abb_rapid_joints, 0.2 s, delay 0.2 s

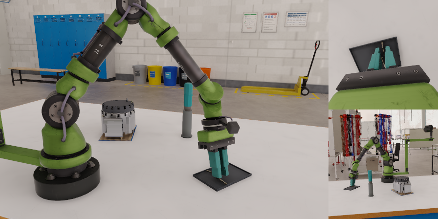R joints 52 32 -12 111 -24 39 -111, 151 -395 30, -17 -20 -97, -77 63 0, 16. Camera -504 -452 383, 91 31 -26, 33 -94 1
MoveAbsJ [51.9,31.7,-12.2,110.7,-23.9,38.5,-111.0], vmax, fine, tool0;
g_MoveTo 15.7;

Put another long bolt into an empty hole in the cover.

MoveAbsJ [51.9,33.5,-12.2,110.9,-23.4,36.2,-109.8], vmax, fine, tool0;
g_MoveTo 14.2;
